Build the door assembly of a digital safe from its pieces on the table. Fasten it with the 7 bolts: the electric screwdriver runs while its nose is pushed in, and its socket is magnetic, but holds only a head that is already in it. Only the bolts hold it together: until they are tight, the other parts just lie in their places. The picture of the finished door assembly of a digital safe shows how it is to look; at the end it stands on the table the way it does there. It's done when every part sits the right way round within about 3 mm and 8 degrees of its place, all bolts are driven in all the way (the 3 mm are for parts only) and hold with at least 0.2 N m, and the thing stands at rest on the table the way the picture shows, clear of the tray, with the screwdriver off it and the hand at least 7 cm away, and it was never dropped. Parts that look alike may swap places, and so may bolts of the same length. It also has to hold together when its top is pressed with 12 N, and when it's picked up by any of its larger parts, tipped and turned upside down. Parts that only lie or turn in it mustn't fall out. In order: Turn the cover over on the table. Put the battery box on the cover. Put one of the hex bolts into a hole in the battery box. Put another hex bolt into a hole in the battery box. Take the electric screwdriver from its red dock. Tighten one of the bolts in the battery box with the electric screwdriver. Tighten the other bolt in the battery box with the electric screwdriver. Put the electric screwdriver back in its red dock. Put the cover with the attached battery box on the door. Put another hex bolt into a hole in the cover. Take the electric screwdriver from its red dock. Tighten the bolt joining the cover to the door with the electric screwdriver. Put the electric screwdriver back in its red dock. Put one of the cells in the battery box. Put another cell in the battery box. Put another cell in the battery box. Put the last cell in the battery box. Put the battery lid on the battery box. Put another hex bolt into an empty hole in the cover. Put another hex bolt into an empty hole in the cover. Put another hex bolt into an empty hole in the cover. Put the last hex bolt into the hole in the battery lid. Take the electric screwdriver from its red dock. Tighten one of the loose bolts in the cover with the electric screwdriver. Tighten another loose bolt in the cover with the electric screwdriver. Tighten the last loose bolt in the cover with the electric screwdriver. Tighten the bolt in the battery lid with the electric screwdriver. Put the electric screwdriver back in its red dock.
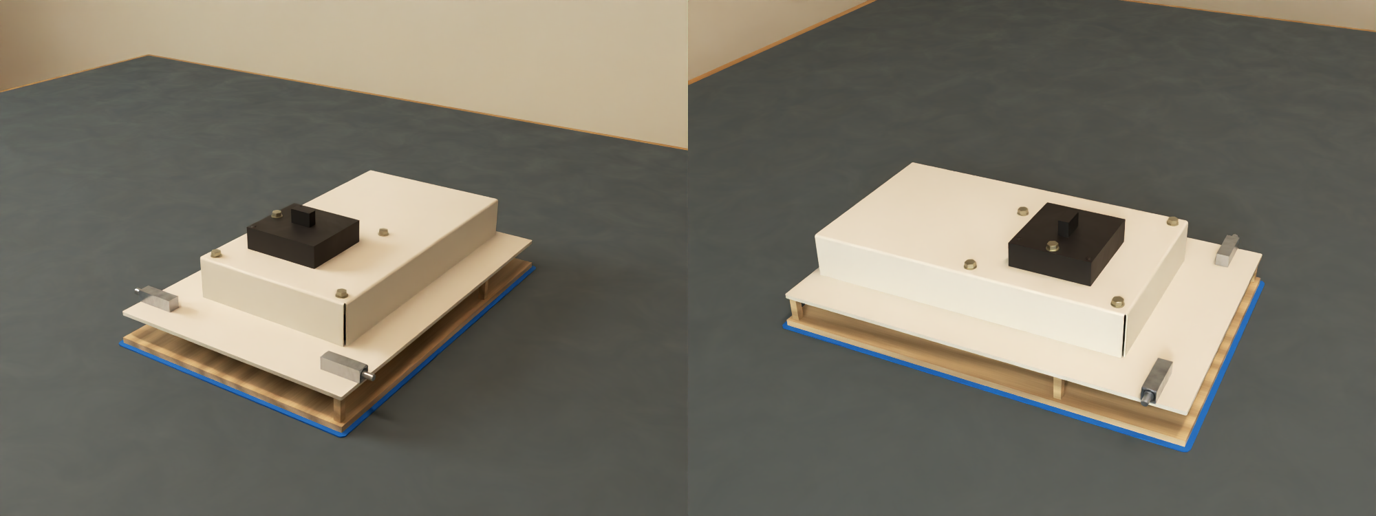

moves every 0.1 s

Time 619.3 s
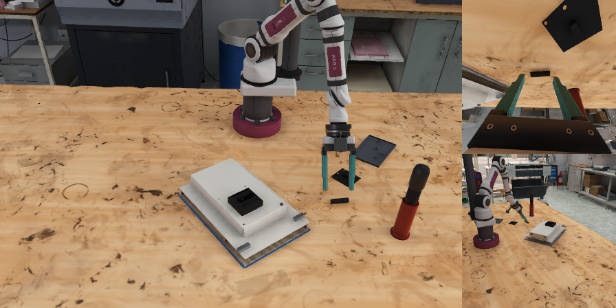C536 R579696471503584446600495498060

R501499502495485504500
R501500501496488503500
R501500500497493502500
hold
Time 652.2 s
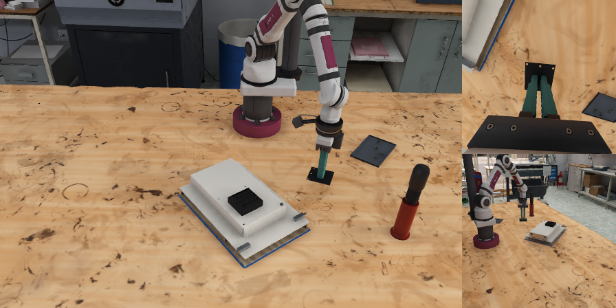C536 R568692481501600500539500592007

R466491480499482501500
R466491481500483501500
R466491480500483502500
R466491481499482502500
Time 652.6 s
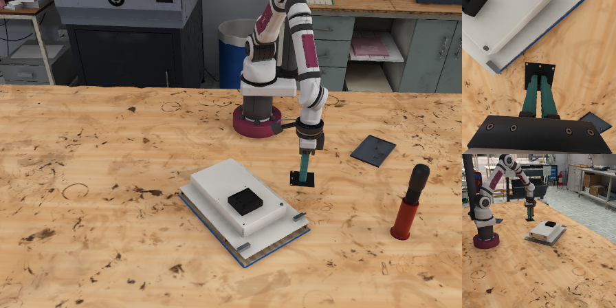C536 R554688473501600500514500599007

R466492481499482501500
R466492481499483501500
R467492480499482501500
R468491478500482501500
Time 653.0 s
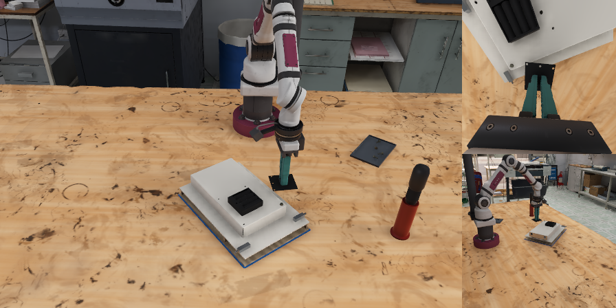C536 R538683464501600499484501599007

R467490477500483501500
R467491478499483501500
R467491480499482501500
R468492481500482501500
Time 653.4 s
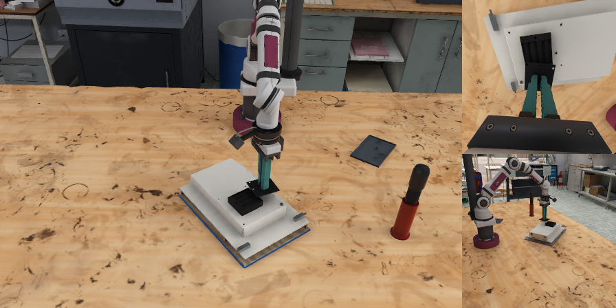C536 R524679456500600500459500591007

R471492481499484501500
R476497484499487500500
R482502489499490500500
R489507494500494501500
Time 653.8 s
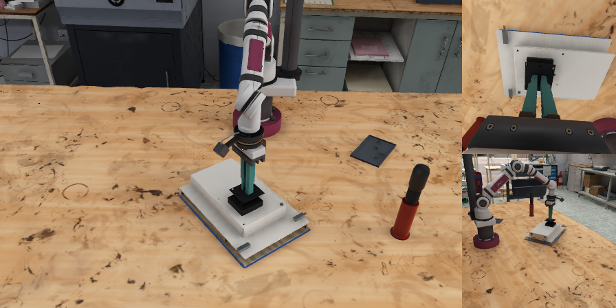C536 R514679450501600499444501583007

R496510497
R500509499
R501505500499500500500
hold
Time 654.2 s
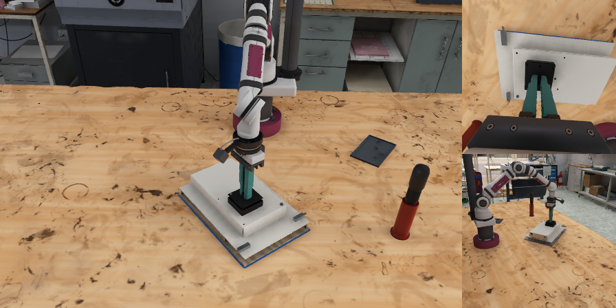C536 R514682450500600499443501582007

hold
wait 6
R500501500
R500502501
R500502501
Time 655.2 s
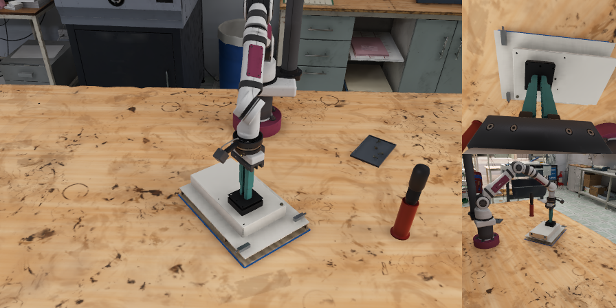C536 R514682450500600499443501582007

R500502500
R500503500
R500503500
R500504500
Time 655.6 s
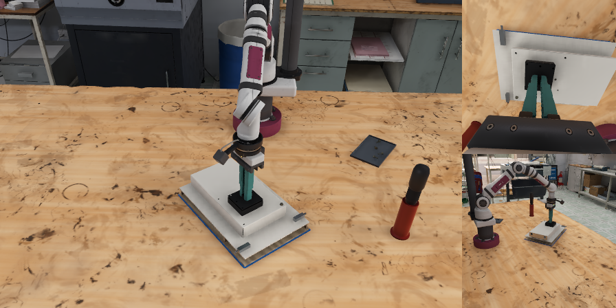C536 R514683450500600499443501582007

R500504500
hold
R500502500
hold
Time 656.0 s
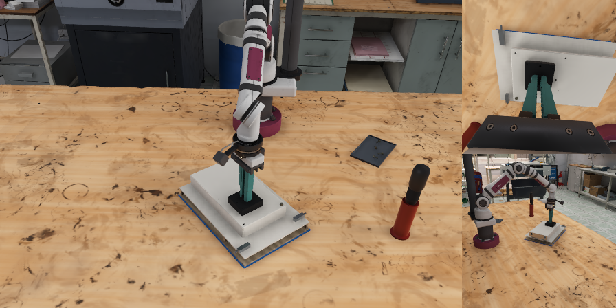C536 R514684450500600499443501582007

hold
hold
R500502500500500500514
R500502500500500500509
hold
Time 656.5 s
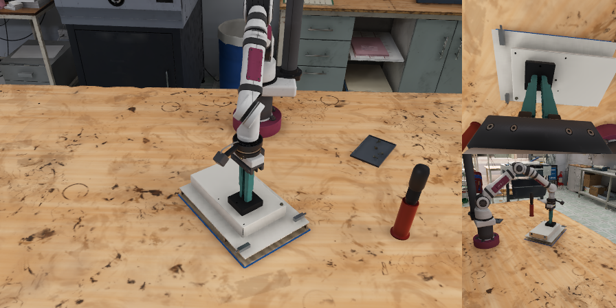C536 R514684450500600500443500582014

hold
hold
hold
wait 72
R500496500
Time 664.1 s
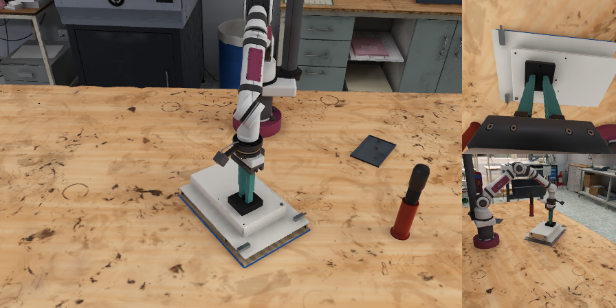C536 R514684450500600499443501582016

R500489499
R504484501
R511483506500500501500
R521488511501500502500
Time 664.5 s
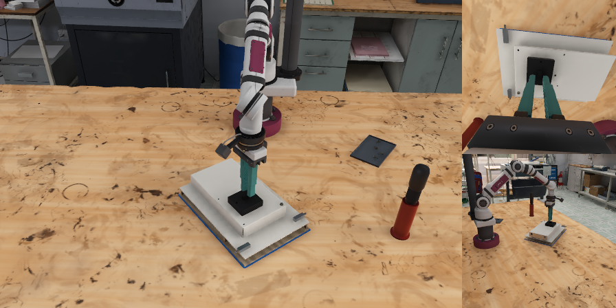C536 R516678451499600499443500582016

R532497517501500504500
R539503521501500505500
R541505524501501505500
R541506525500501504500
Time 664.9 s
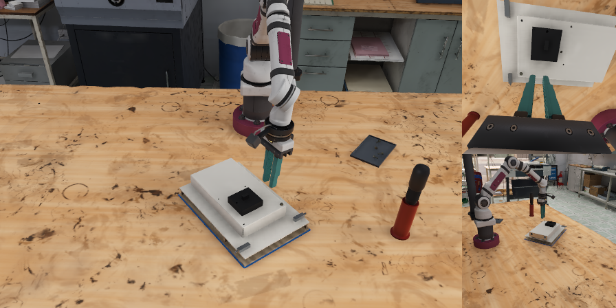C536 R531679459492600500443496582016

R541507526500501504500
R540507526500500505503
R539508526500500505500
R538508528500501505500
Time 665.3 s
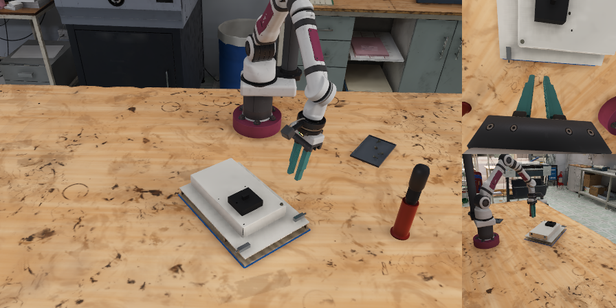C536 R549682470484599498444492583019

R537507530499501505500
R536507530499500505500
R536507530499500505500
R536507531499501506500
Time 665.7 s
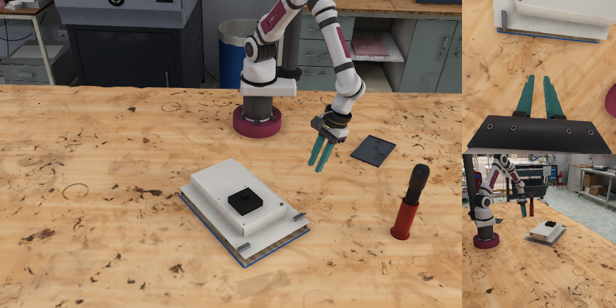C536 R564685482476597496445490583019

R536507532498501506500
R536507531498501505500
R536507529497501505500
R536507529497501505500
